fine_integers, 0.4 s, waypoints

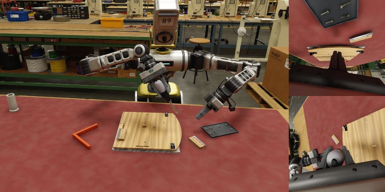R 481 -31 214, 43 46 -78, -5 -85 -53, 33. L 465 138 85, 3 -67 -75, 97 -18 19, 2. Base. Camera 1408 -137 628, -91 2 -42, 2 100 0
48135,-3138,21359,-25407,2229,-5504,3281,46508,13781,8456,19707,15260,-5505,152,0,0,0

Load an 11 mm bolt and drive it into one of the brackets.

47153,-2383,21546,-24952,2734,-5270,2349,46350,7930,8835,16125,16532,-8007,0,-12,1,0
